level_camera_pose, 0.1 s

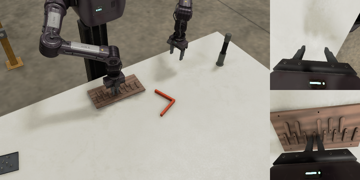R -112 1120 1015, 0 100 0, 89 0 46, 13. L 251 1055 1259, 0 100 0, -65 0 76, 68. Base. Camera 1148, 0 74 68, 100 0 0
R472780504500600500589500546013 L563764565500600500435500576068 B500500500

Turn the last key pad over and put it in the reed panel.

R472779504500600500589500546000
